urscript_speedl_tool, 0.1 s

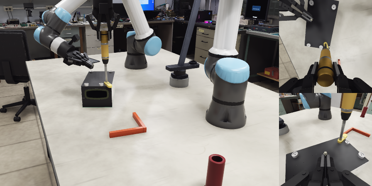R -230 318 1164, 83 41 -37, -40 0 -92, 2. L -139 166 1063, 0 100 0, 98 0 20, 30. Camera 471, 0 36 93, 100 -1 0

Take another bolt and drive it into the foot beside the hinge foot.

speedl(in_tool([-0.015, 0.048, 0.111, 0.00, 0.06, 0.01]), a=5) # right
rq_move(255) # right
speedl(in_tool([-0.002, 0.000, 0.000, 0.00, 0.00, 0.00]), a=5) # left
rq_move(254) # left
